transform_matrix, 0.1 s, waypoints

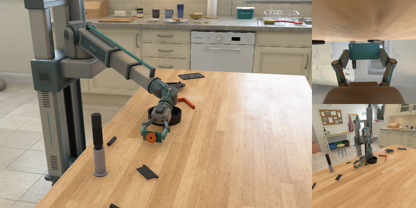R 597 -573 44, -12 -91 -41, 99 -13 0, 79. Base. Camera 935 -1843 674, -23 91 -36, 97 24 -2
matrix: 0.051 0.992 -0.119 0.597 0.403 -0.129 -0.906 -0.573 -0.914 -0.001 -0.406 0.044; gripper: 0.079
base: 0.000 0.000 0.000

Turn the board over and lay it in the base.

matrix: 0.054 0.992 -0.118 0.598 0.412 -0.130 -0.902 -0.561 -0.910 0.000 -0.415 0.072; gripper: 0.069
